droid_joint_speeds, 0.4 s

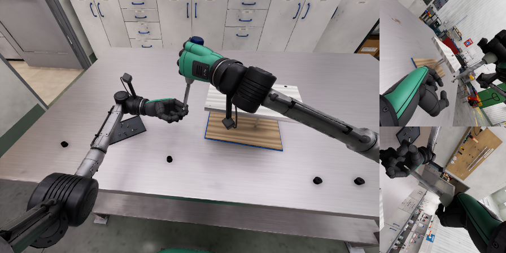R joints 70 35 -66 116 7 -38 -24, 590 45 284, 99 6 -11, -5 100 5, 0, tips 35 64 102, 20 38 67, 5 37 67, -9 33 63, -22 31 60. L joints 44 13 -7 59 100 -97 6, 515 80 117, -68 -73 -3, -73 67 13, 4, tips 17 -33 106, 18 -61 108, 7 -44 71, -10 -40 65, -22 -41 58. Torso joints 205. Base. Head 6 39. Camera 159 9 490, 65 9 -75, 11 -99 -2

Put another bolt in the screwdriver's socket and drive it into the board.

[0.47, -0.27, -0.01, -0.20, 0.48, -0.89, -0.07, 1.00, 0.000, 0.000, 0.000, 0.000, 0.000, 0.000, 0.000, 0.000, 0.000, 0.000, 0.000, 0.000, 0.000, 0.000, 0.000, 0.41, 0.09, -0.10, -0.53, -0.13, -0.18, -0.36, 0.96, 0.000, 0.000, 0.000, 0.000, 0.000, 0.000, 0.000, 0.000, 0.005, 0.000, 0.002, 0.002, 0.001, 0.001, 0.003, 0.000, 0.000, 0.000, 0.000, 0.00, 0.00]
